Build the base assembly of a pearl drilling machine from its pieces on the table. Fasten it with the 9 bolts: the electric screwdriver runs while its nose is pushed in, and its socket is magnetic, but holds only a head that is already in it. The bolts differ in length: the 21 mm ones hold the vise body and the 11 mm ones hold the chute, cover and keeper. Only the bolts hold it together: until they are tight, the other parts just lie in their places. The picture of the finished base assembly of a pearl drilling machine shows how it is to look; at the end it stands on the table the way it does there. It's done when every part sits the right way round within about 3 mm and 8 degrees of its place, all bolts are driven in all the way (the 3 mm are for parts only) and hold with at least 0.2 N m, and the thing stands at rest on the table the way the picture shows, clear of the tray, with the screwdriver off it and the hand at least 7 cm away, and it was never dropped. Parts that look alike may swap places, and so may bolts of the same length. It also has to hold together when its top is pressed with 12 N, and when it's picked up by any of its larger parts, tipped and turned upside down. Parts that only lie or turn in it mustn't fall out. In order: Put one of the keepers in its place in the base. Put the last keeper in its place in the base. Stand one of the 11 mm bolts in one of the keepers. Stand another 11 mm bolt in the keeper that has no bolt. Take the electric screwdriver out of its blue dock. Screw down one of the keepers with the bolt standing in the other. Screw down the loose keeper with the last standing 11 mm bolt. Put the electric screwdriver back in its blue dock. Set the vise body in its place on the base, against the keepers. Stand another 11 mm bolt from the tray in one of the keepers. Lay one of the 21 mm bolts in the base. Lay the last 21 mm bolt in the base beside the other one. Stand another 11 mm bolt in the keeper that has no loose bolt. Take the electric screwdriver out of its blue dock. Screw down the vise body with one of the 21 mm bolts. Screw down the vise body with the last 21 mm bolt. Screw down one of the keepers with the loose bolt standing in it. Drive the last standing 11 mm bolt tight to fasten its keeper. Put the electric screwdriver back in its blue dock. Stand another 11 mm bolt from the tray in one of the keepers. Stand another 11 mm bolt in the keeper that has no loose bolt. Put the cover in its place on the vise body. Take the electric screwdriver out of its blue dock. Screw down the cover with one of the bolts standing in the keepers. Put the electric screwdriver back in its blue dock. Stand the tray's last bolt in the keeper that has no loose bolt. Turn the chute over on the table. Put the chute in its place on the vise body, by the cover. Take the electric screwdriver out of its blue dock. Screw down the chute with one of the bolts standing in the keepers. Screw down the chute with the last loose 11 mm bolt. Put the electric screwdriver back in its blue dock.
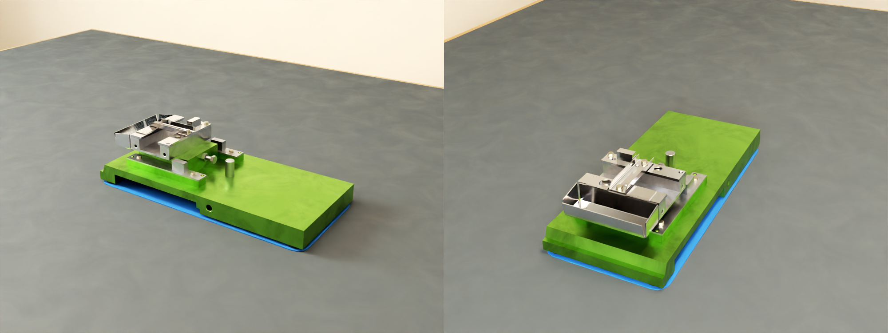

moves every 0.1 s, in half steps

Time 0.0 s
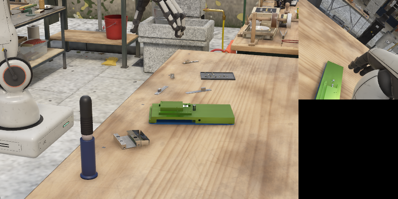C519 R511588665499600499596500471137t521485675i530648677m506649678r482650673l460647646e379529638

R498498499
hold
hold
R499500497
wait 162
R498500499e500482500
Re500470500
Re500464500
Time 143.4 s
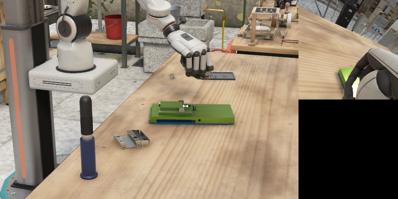C519 R550638683515599496570487430000t524558654i526574657m509564589r486561579l469559572e443516747

R473498467502534505500
R470500463502538505500
R469500465502536505500
R466502466502536505500
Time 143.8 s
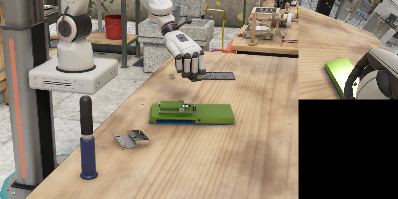C519 R543638675511599495549491413000t524558654i526574657m509564589r486561579l469559572e443516746

R468502467503536508500
R470500468503538508500t501505497
R468500467504538506500
R465502466504536506500
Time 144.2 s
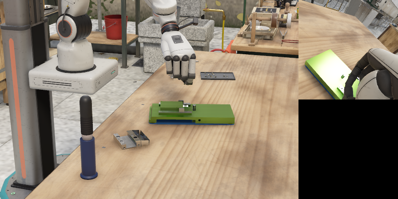C519 R536639668506600497524495403000t524558654i526574657m509564589r486561579l469559572e446517745

R461504464504536506500
R458504465504536506500
R456508466504532506500
R458512471502522505500
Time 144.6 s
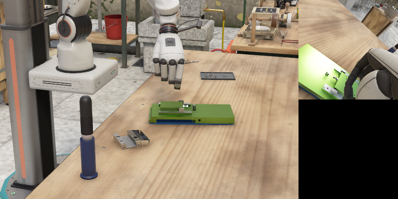C519 R527640661502600500497500400000t524558654i526574657m509564589r486561579l469559572e449518741

R466512477502512505500
R482508490
R494502498499502502500
hold
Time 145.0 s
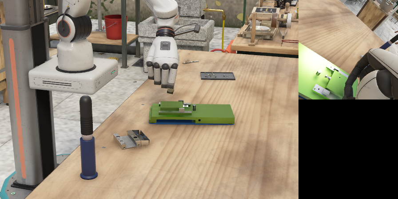C519 R522642658499600501492501400000t524558654i526574657m509564589r486561579l469559572e450519740

hold
Ri501495497
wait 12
R500498500t501505498
R516502504
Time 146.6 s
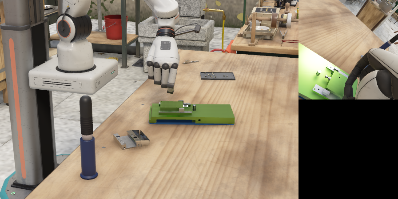C519 R522642658499600501492501400000t524558654i527574657m509564589r486561579l469559572e450519740

R537508509
R547518513
R543526512
R529530508
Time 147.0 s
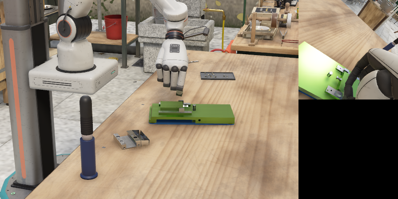C519 R531646660499600501491500400000t524558654i527574657m509564589r486561579l469559572e457522737

R514526504
R504516502
hold
hold
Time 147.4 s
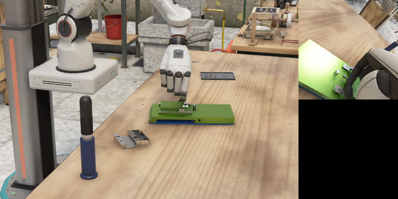C519 R533650660499600501492501400000t524558654i527574657m509564589r486561579l469559572e460523736

hold
hold
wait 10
R498500499
R499502497
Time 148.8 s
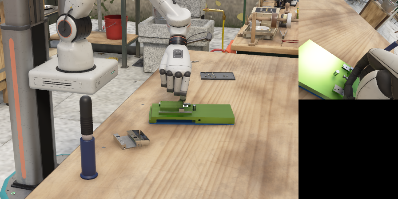C519 R533650660499600501492501400000t524558654i527574657m509564589r486561579l469559572e460523736

R499504497
R498504499
R498504499
R500504500
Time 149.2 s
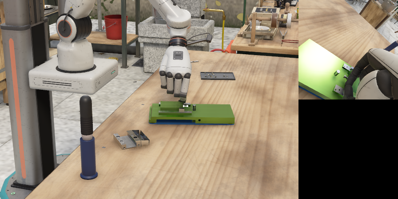C519 R533651659499600501492501400000t524558654i527574657m509564589r486561579l469559572e461524736

R500504500
R497498501
Rt501504498
hold
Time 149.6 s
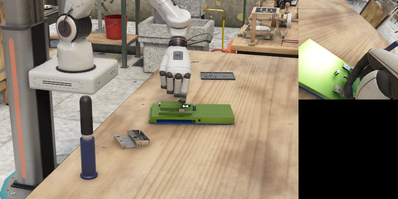C519 R533651659499600501492501400000t524558654i527574657m509564589r486561579l469559572e461524735

Rt501505498
hold
hold
Ri501495497
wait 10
R499498502
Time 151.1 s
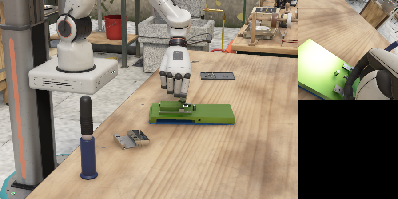C519 R533651660499600501492501400000t524558654i527574657m509564589r486561579l469559572e461524735

R501498503t501504498i501495498
Rt500502499i500498499
Rt500499500i500501500
hold
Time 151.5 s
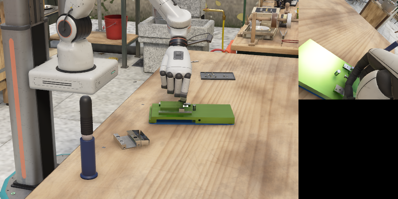C519 R534651660499600501492501400000t524558654i527574657m509564589r486561579l469559572e461524736

Rt500498500i500502500
Rt500497500i499505500m500500503r500499502l500499502
Rm500498510r500497509l501497508
Rm500499507r500499507l501499506
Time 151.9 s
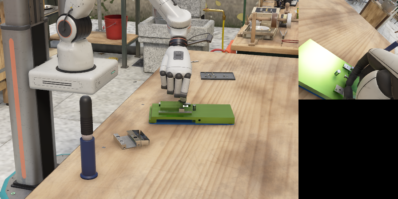C519 R534651660499600501492501400000t524555654i526580657m509562595r486558585l469557577e461524736

Rm500497507r500499504l501499503
R498498504m500498506r500500503l501498504
hold
R498498504r500500503l501499504
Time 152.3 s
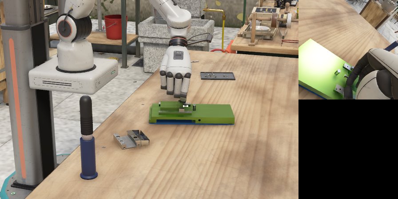C519 R534651660499600501492500400000t524555654i526580657m509560602r486558589l470555581e461524736

Rm499501502r500500503
R498498499m499501502r500500503l500500502
R498498495m500501502l500501502
R498498495m500501502r500499502
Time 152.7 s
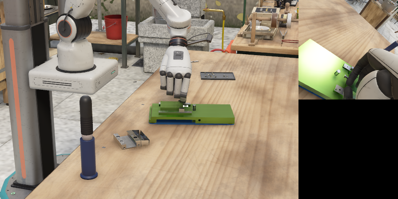C519 R534651660499600501492501400000t524555654i526580657m509561604r486558593l470555584e461524736

Rt500497501i500501500
Rt500496501i500503500
Rm500501501
Rt500498500
hold
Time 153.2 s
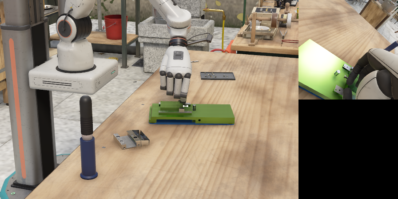C519 R534651659499600501492501400001t524550655i526583657m509562605r486557594l470556585e461524735

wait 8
R496488500
R491470501
R479458498
R466460494
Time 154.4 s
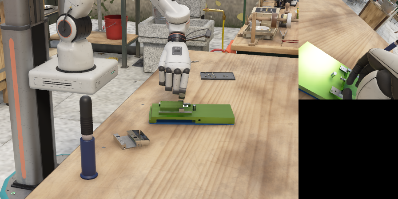C519 R532646659499600500492500400001t524550655i526583657m509562605r486557594l470556585e457522737

R458470491
R462480493
R472486495
hold
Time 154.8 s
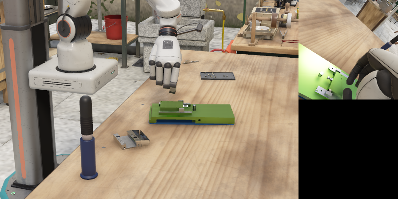C519 R524641658500600501492501400001t524550655i526583657m509562605r486557594l470556585e450519740

hold
hold
hold
hold
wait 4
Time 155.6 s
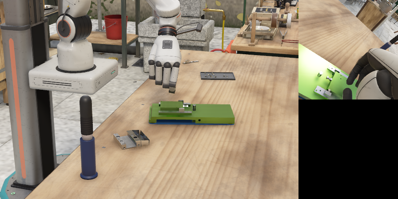C519 R524641658499600501492501400001t524550655i526583657m509562605r486557594l470556585e450519740

hold
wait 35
B500504500
B500516500
B500532501
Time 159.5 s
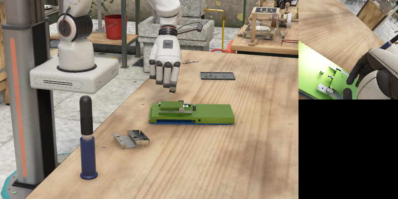C519 R525641661499600501492501400001t524550655i526583657m509562605r486557594l470556585e451519742

B501545501
B501551501
B500550502
B500542502
